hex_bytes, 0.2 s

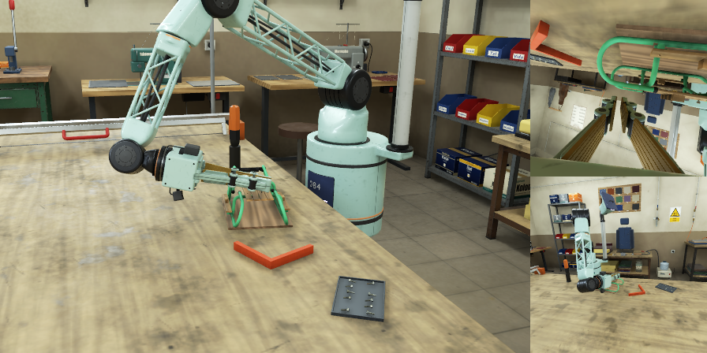R -3 428 1313, 98 19 0, 0 4 100, 11. Base. Camera 547, 0 30 95, 100 -1 0

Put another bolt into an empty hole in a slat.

8355E18D481F955810EFE800800800
